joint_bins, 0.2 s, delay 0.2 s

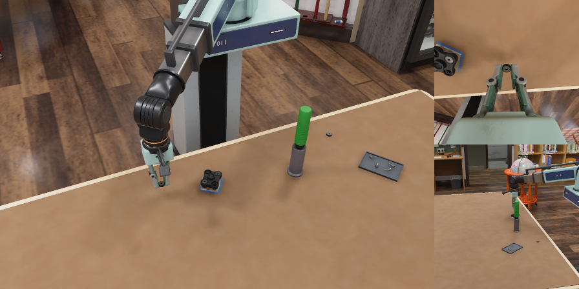R joints 43 77 65 66 0 -76 -39, 477 -392 57, 0 0 -100, -7 -100 0, 17. Torso joints 685. Base. Camera 1267 -573 879, -69 30 -66, 40 92 0

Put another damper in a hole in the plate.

116 126 118 118 127 128 130 30 128 128 128 128
